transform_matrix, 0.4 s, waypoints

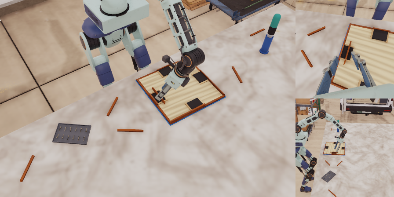R 518 -47 77, -37 -20 -91, -47 88 0, 52. Base. Camera 1210 -573 1099, -53 34 -78, 55 83 -1
matrix: -0.800 -0.474 -0.368 0.518 -0.429 0.881 -0.202 -0.047 0.420 -0.004 -0.908 0.077; gripper: 0.052
base: 0.000 0.000 0.000

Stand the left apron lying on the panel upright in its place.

matrix: -0.995 -0.054 -0.088 0.498 -0.054 0.999 -0.006 -0.047 0.089 -0.001 -0.996 0.067; gripper: 0.035
